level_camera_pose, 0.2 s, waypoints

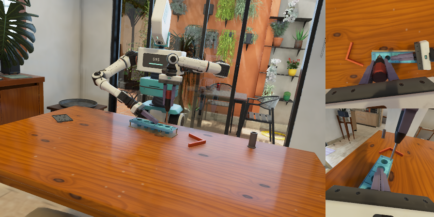R 1 435 1438, 86 49 -17, -19 -1 -98, 0. L 60 300 1380, 1 100 0, -94 0 33, 35. Base. Camera 500, 2 23 97, 100 -10 0
R500609609586549483481499402000 L515575595501600500406500533035 B500500500

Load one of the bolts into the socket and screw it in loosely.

R500609610585550483481499402005 L515577595500600500406500533000
